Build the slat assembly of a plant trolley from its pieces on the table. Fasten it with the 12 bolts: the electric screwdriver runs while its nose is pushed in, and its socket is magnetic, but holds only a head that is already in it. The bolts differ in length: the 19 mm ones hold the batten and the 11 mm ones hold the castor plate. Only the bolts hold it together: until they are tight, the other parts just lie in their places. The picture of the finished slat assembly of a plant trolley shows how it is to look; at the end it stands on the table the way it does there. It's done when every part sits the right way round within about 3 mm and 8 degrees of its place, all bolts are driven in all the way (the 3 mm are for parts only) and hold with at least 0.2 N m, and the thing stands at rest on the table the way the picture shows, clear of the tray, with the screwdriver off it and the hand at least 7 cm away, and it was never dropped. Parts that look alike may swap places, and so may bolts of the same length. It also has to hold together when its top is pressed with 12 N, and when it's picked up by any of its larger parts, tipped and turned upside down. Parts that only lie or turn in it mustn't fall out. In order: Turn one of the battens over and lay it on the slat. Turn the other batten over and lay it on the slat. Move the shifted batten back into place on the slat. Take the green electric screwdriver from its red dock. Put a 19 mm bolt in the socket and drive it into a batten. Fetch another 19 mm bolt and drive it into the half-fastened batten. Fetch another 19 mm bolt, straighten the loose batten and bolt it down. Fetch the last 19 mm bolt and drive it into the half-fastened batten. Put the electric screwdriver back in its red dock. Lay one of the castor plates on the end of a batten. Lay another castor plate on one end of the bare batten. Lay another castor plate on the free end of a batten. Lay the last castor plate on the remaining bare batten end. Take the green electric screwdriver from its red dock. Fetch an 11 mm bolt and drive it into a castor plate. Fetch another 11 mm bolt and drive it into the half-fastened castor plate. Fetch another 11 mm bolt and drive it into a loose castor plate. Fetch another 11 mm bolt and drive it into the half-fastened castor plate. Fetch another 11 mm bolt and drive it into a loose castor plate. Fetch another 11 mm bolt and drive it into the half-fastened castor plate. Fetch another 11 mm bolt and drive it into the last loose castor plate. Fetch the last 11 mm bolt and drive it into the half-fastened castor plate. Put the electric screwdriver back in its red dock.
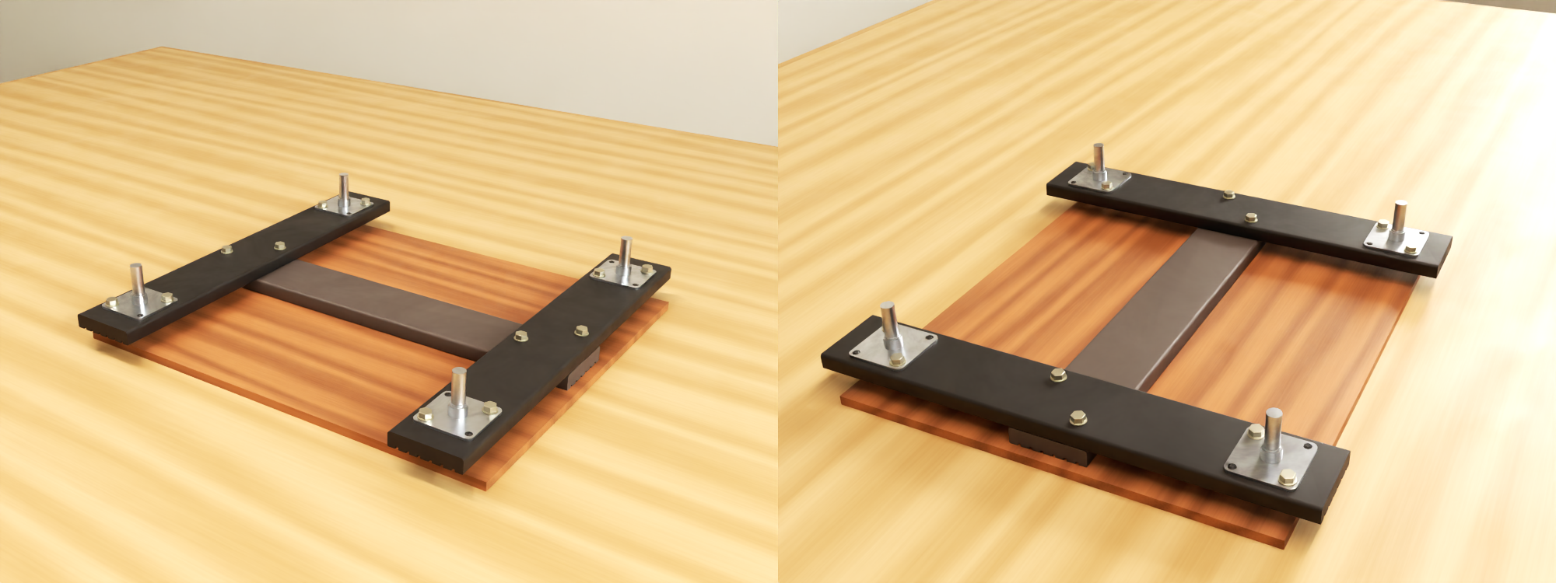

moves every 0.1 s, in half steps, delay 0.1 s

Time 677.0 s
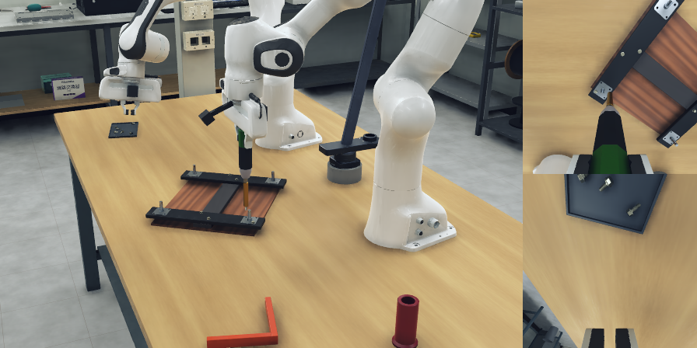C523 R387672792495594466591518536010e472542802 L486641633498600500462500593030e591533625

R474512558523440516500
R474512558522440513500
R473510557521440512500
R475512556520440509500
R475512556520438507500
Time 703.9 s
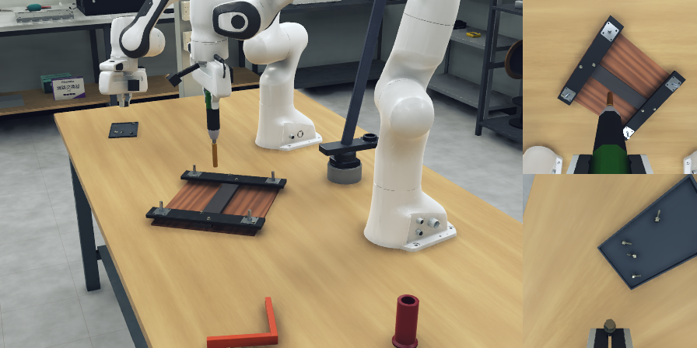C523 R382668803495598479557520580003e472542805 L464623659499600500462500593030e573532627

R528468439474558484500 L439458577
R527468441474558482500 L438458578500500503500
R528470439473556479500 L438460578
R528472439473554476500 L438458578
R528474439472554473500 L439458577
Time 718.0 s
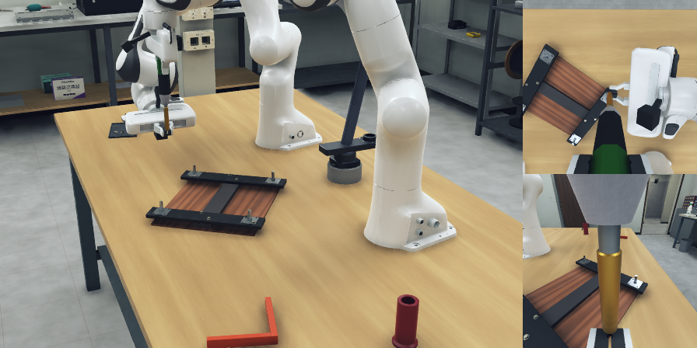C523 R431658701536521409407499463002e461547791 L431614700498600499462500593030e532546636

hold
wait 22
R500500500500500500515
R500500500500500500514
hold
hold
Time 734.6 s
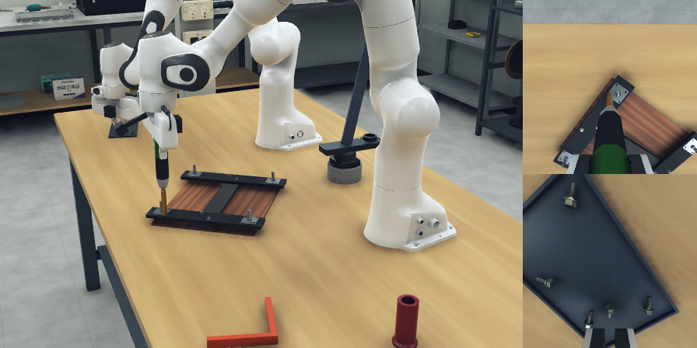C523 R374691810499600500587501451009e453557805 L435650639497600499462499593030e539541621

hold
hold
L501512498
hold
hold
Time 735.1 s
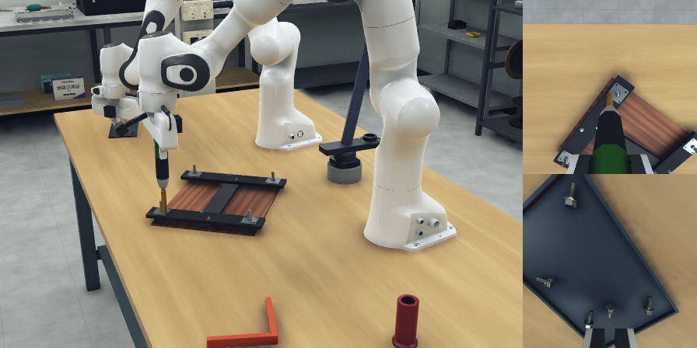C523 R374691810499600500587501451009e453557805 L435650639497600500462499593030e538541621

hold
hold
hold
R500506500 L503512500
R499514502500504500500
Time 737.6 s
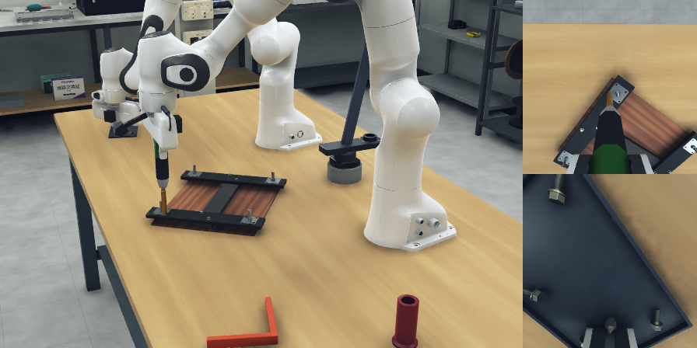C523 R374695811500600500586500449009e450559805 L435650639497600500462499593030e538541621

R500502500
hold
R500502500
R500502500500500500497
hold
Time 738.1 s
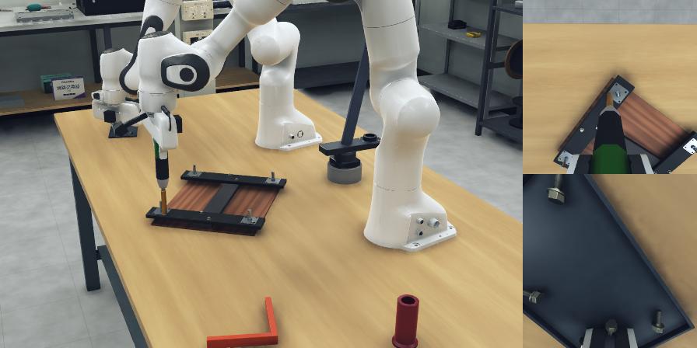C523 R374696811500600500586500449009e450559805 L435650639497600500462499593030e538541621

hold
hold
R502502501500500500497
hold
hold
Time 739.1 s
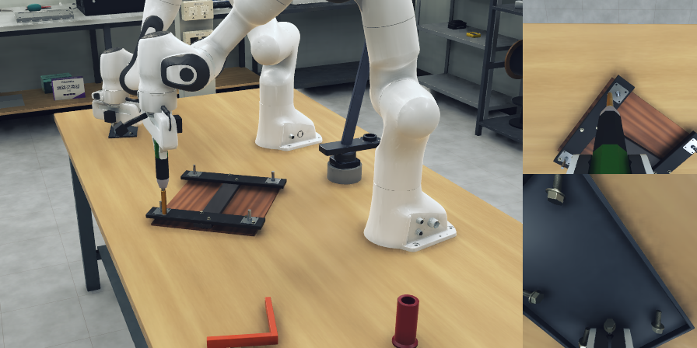C523 R374696811500600500586500449003e450559805 L435650639497600500462499593030e538541621

hold
hold
hold
hold
hold
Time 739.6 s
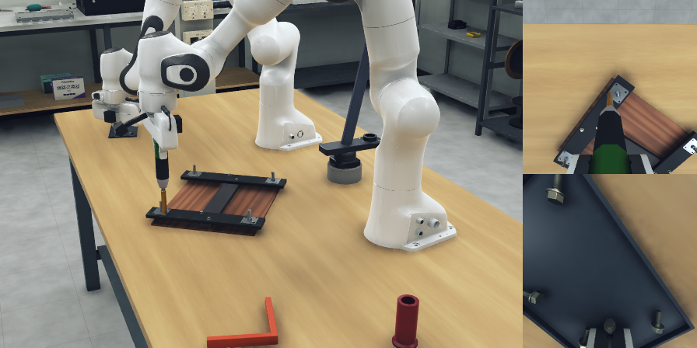C523 R374696811500600500586500449003e450559805 L435650639497600500462499593030e538541621

hold
hold
hold
hold
hold
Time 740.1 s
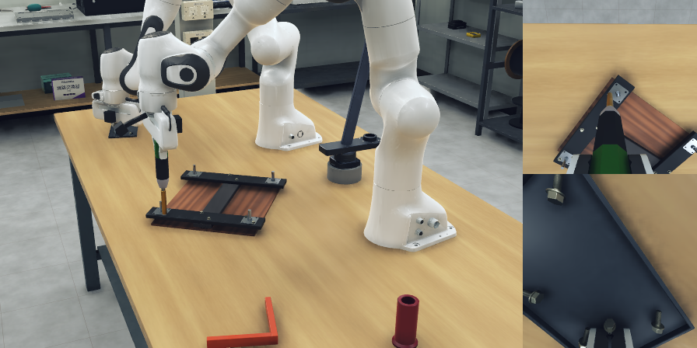C523 R374696811500600500586500449003e450559805 L435650639497600500462499593030e538541621

hold
hold
hold
hold
hold
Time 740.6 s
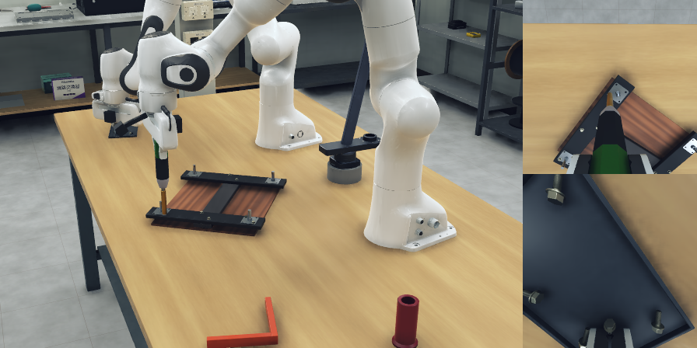C523 R374696811500600500586500449003e450559805 L435650639497600500462499593030e538541621

hold
hold
hold
hold
hold
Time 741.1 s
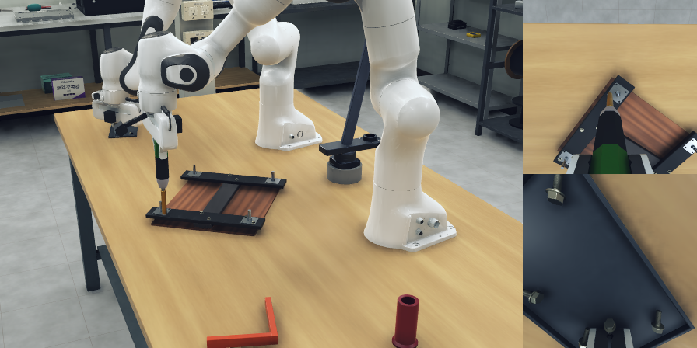C523 R374696811500600500586500449003e450559805 L435650639497600500462499593030e538541621

R500498500 L503508500
R500486500 L503498500
R500468500 L503480500
R498444499 L500456500
R503428492498504499500 L499432512
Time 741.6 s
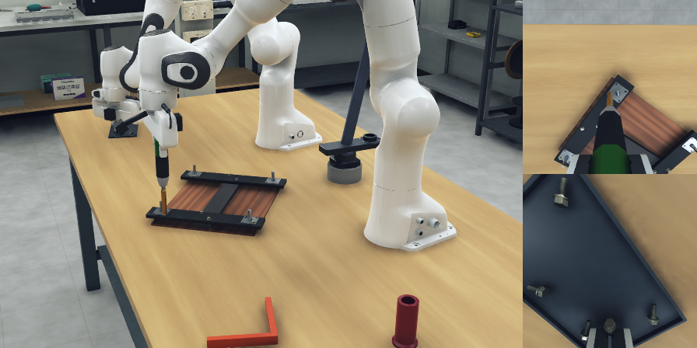C523 R374693811499600500586501449003e452557805 L435648639496600499462499593030e540540621

R510418478493512500500 L496422537
R523422457484524501500 L496430565
R534436434474540499500 L493436583
R542446415466548496500 L493442590
R544450409463550494500 L493444593
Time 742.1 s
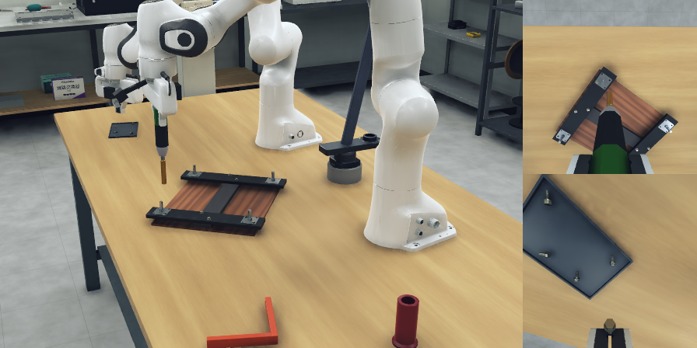C523 R379673802497599489575495434003e466545801 L434630651497600499462499592030e545538624

R543446408464550492500 L495446594
R545448407463550486500 L494444596
R547450406461548482500 L493444593
R547456406460546477500 L495446591501500498500
R547460406459546471500 L495446591
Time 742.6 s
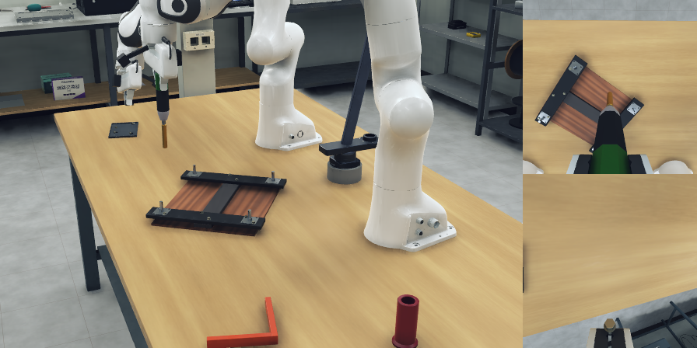C523 R391659777493591459535463414003e482536791 L433616677497600499462500593030e542540629

R546466403458544466500 L493448590
R548472404460540460500 L493460583
R549480405463534455500 L496490558
R548488407464530450500 L497516532
R547494408465526446500 L500526514
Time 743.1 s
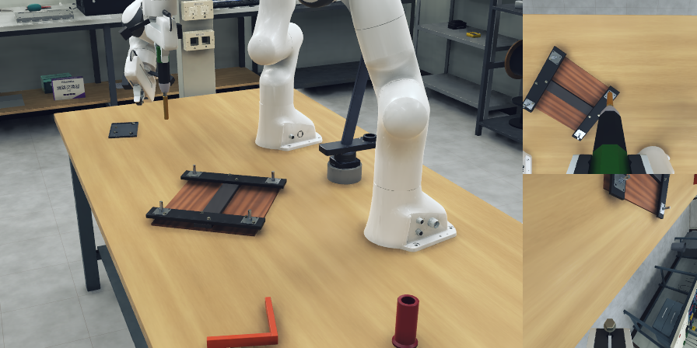C523 R404651752498572431484432429003e491534784 L432605698498600499462500592030e535545635

R548502411467522443500 L499520504
R546506413471518441500 L500508500
R547510416474514436500
R547512416475510434500
R546516417478506433500
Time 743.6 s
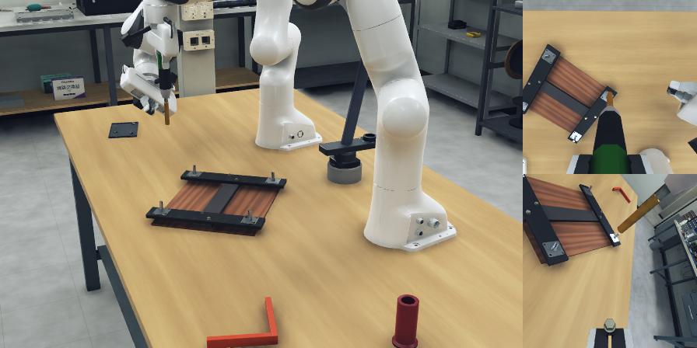C523 R416652728514547413434439456003e484535785 L432610700498600499462500593030e533545636

R545518419481502433500e420536524
R543518421483500434500
R540516425486496436500
R535514436489494446500
R525510454492496463500
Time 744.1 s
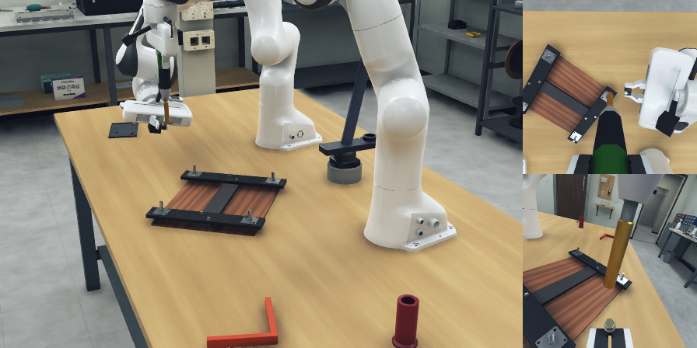C523 R428656707532518407408483465003e464545790 L432610700498600500462500593030e533545636

R515506471496498478500
hold
hold
R500500500
hold
hold
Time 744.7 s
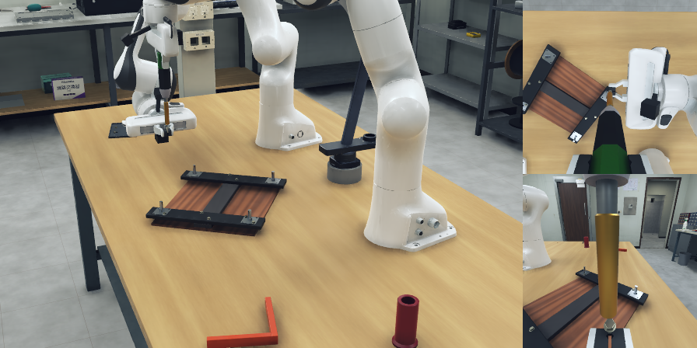C523 R431657700537508407407499463003e457550790 L432610700498600500462500593030e533545636

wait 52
L500502500
L500508497
L500512497
L500512497
L501508498
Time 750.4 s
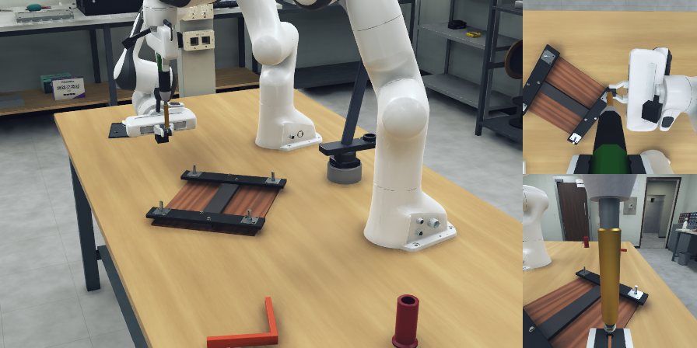C523 R431657700537508407407499463003e457550790 L431612700498600500462500593030e533545636

L500504500
L499504502
L498504503
L498502503
L498502503
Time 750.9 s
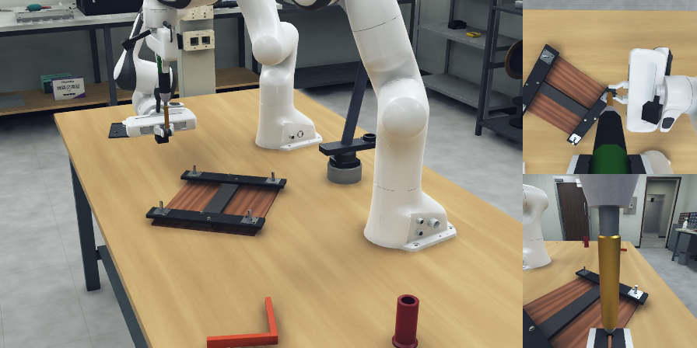C523 R431658700537508407407499463003e457550790 L431612700498600499462500593030e533546636

hold
hold
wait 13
R500498500503498500500
R500498500508498503500 L500504500
R500498500511500505500 L501504498
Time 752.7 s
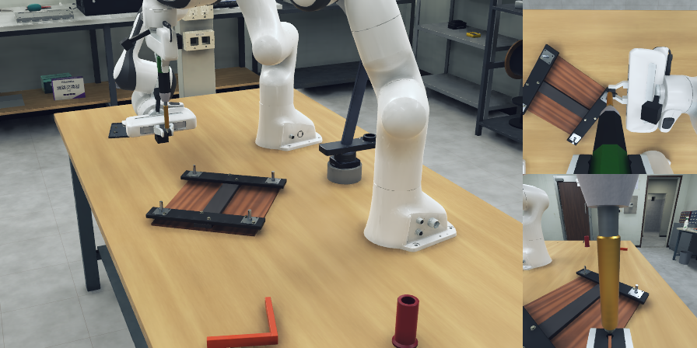C523 R431658700537510408407500462003e457550790 L431612700498600499462500593030e532546636

R499498502513500506500 L501506498
R499498502513500506500 L500508500
R499498502511500505500 L500510500
R500496500508500503500 L500510500
R500496500 L500512500
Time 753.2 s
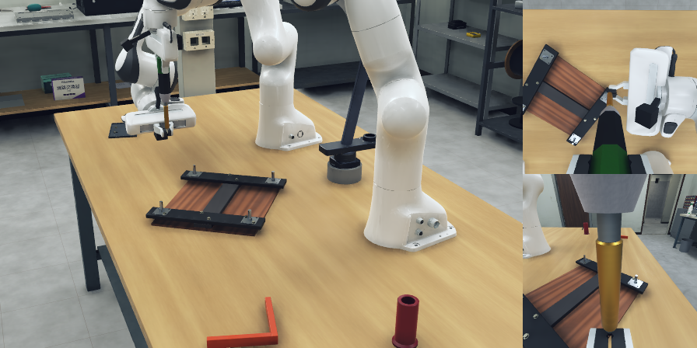C523 R431658700536522409407499463003e462546787 L431613700498600499462500593030e532546636

L500512500
L500514500
hold
L500508500
L502502501
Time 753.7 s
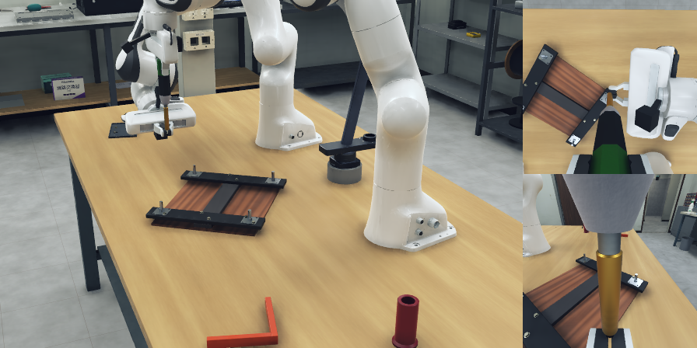C523 R431658700536522410407499463003e463545786 L431614700498600499462500592030e532546636

L500498500
L499498502
hold
hold
hold
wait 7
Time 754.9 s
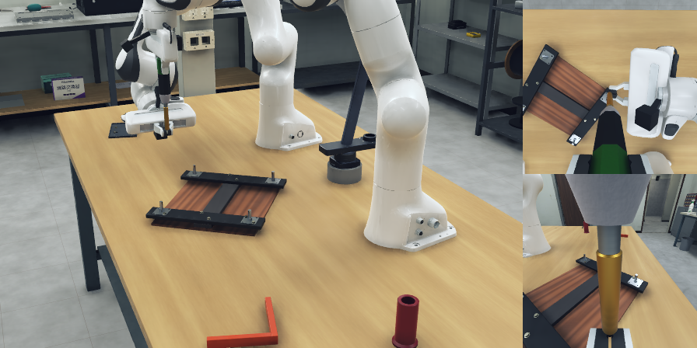C523 R431658700537522410407499462002e463545786 L431613700498600499462500593030e532546636

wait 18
R500500500500500500515
R500500500500500500514
hold
hold
hold
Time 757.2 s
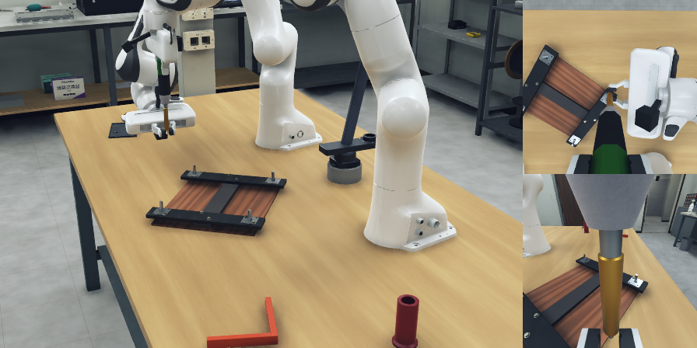C523 R431658700537522410407499462016e463545786 L431614701498600499462500593030e532546636

R498498510 L500490500
R493496520 L500484500
R482492539 L501482496
R475492556503502500500 L501486488
R466498574516510499500 L500500468
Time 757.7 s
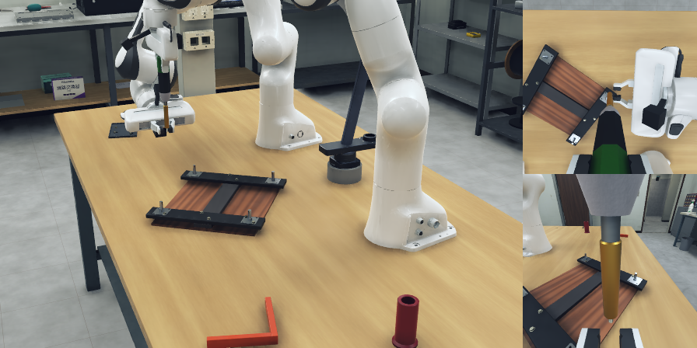C523 R430657705536522410407499462016e465545788 L431612700498600500462500593030e533546636

R457508582527516497500 L499516446
R451516588534520497500 L497530424
R450522592538524498500 L496538412
R449522591537526499500 L498540406
R449522591537528499500 L499540404
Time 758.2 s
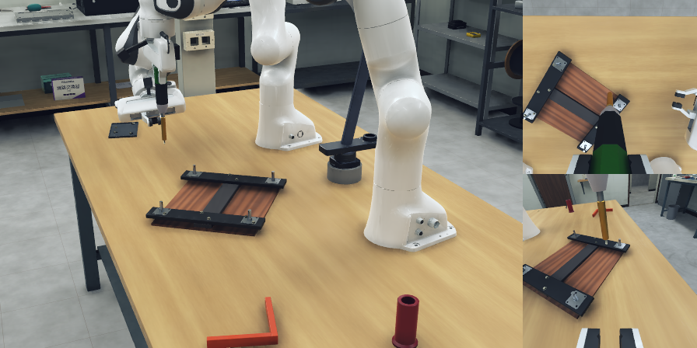C523 R418659727523543413403509478016e474540789 L430617684498600500462499593030e537542631

R450524589538528498500 L501540405
R450524589537530496493 L499540404
R450524592535530495500 L499542407
R449522594535528495500 L499542407
R449522591536526494500 L502544428
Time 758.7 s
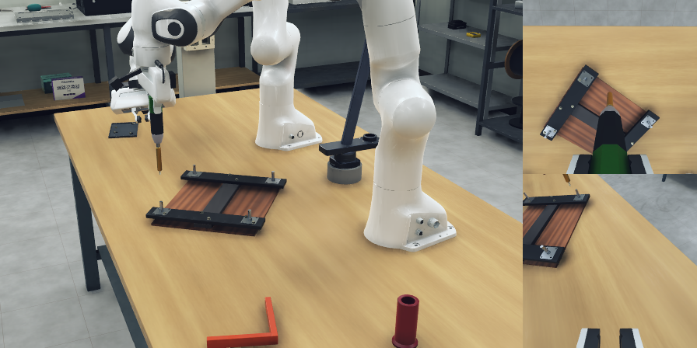C523 R405665752504569428402515509016e477538790 L430629659498600500462499593030e540540625

R449522591536526494500 L501546454
R449522591535528492500 L501540478
R450522592534528490500e473514520 L500528490
R450522592535526488500 L501512498
R450522592535526488500
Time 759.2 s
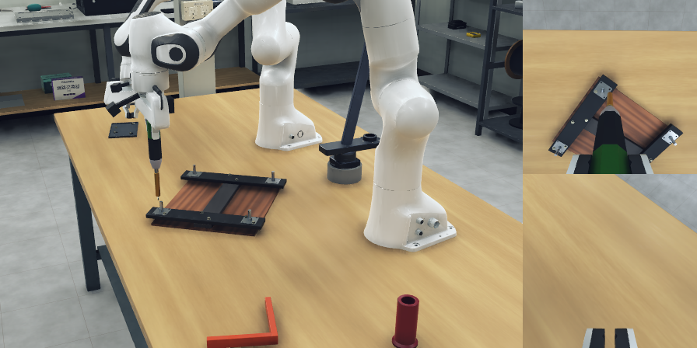C523 R391670777495588453409515538009e473540794 L430640647498600500462499593030e538541623

R451522590534526490500
R453522592534528490500
R450522592536528491500
R451524590535526492500
R460530575529522496500e453534479
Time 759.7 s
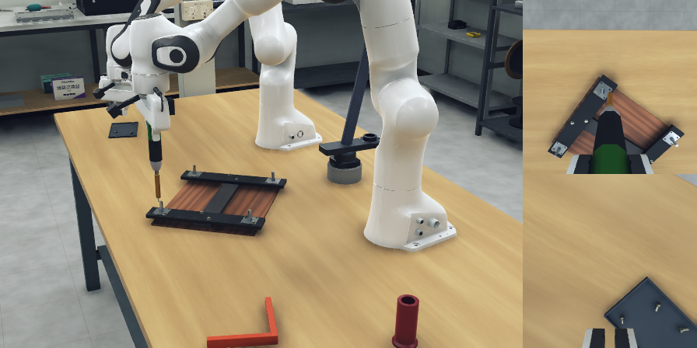C523 R378676802498599484424509564009e463546796 L430641647498600499462500593030e538541623

R471540555521516498500e452536464
R483552527513508499500e453538460
R493558510e458540466
R498550499
R498534499e480522483
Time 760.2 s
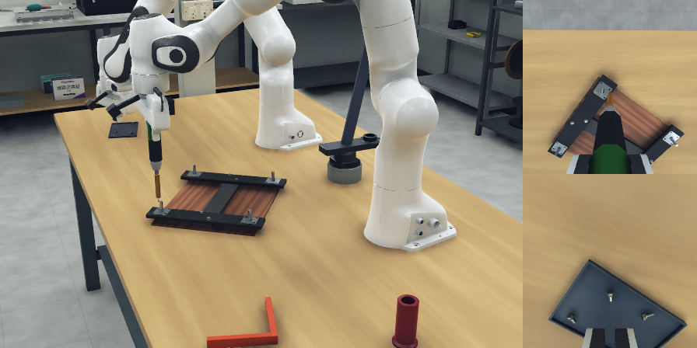C523 R372687815500600499433501574009e451556789 L430641647498600500462500593030e538541623

R498516499
R500506497
hold
hold
hold
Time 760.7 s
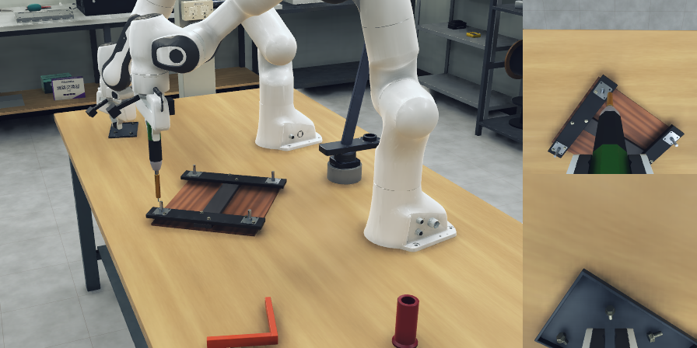C523 R372691815499600500432500574009e448559787 L430641647498600500462500593030e538541623

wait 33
L500500500
L498512499
L500524497502500501500
L502524497
hold
hold
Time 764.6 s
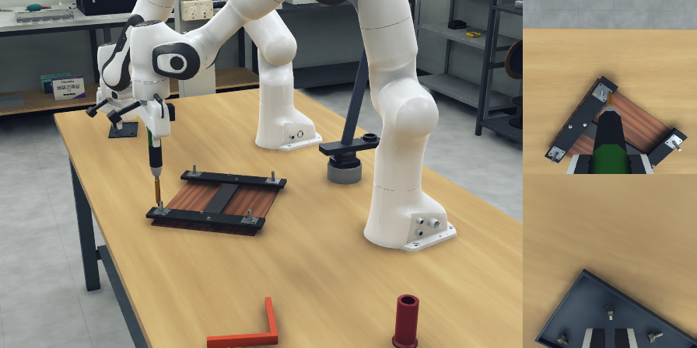C523 R372691815499600500432500574009e448559787 L430645647497600500462499592030e536542623

L500498500
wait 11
L500500500
L500506500
L500510500
L500512500
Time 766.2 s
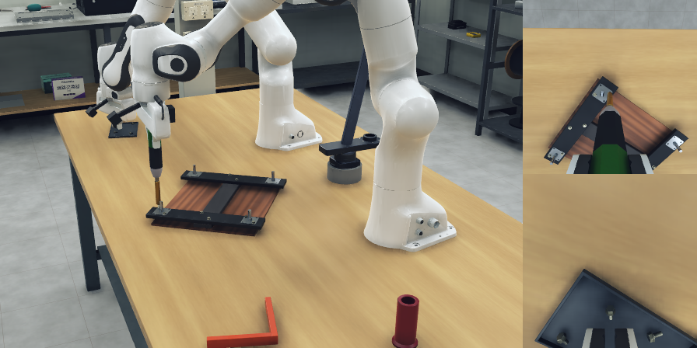C523 R372691815499600500432500574009e448559787 L430646647497600500462499593030e536542623

L500512500
L500512500
L500514500
hold
hold
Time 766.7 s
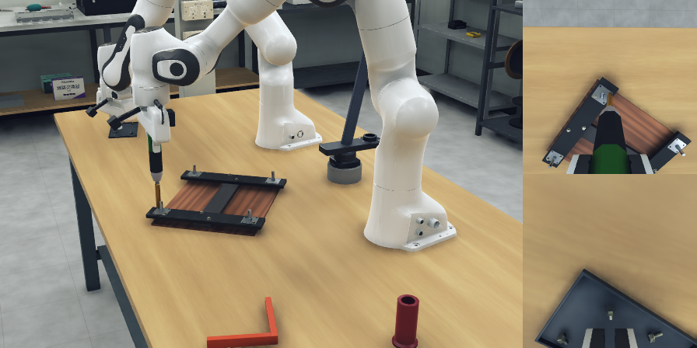C523 R372691815499600500432500574009e448559787 L430648647498600500462499593030e534543622

L503510500
L503512500
hold
hold
hold
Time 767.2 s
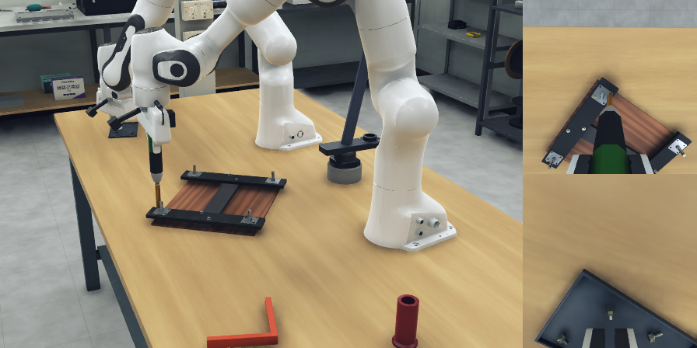C523 R372691815499600500432500574009e448559787 L430649647497600500462499593030e534543622

hold
hold
L500510500
L500512500
hold
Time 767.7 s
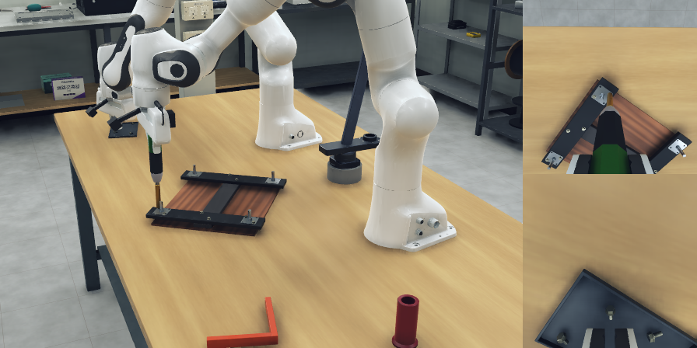C523 R372691815499600500432500574009e448559787 L430649647497600500462499593030e534543622

hold
L503512500
hold
L503512500
L501514498
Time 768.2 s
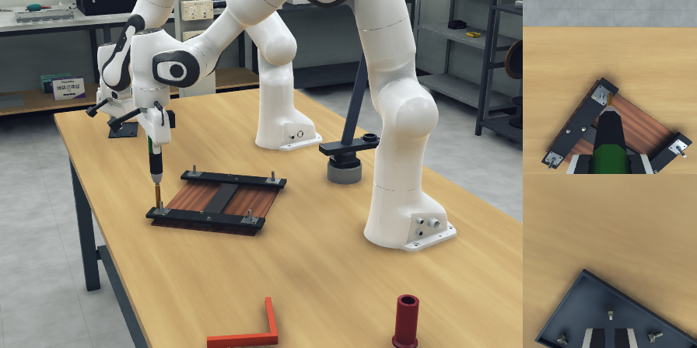C523 R372691815499600500432500574009e448559787 L430649647497600500462499593030e534543622

hold
hold
hold
hold
hold
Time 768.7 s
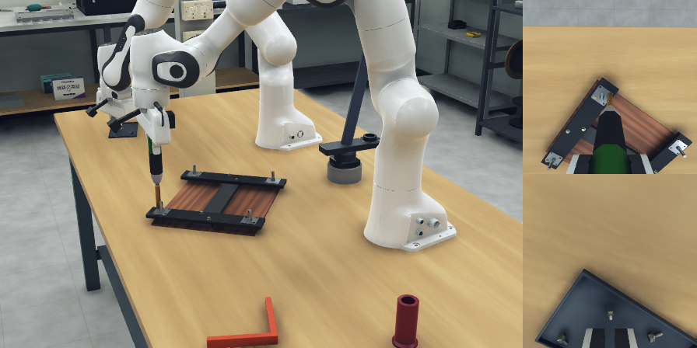C523 R372691815499600500432500574009e448559787 L430649647498600500462499593030e534543622

hold
hold
hold
hold
L503512500
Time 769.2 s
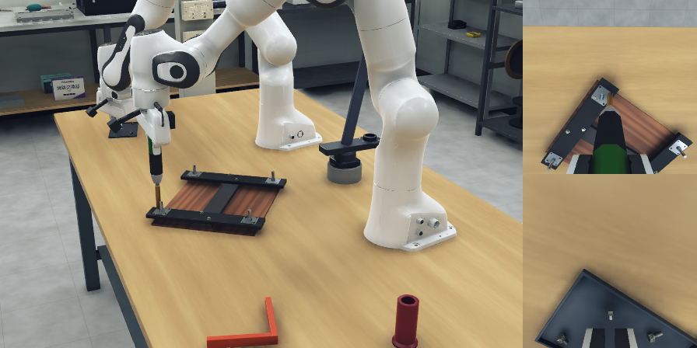C523 R372691815499600500432500574009e448559787 L430650647498600500462499593030e534543622

hold
hold
hold
hold
hold
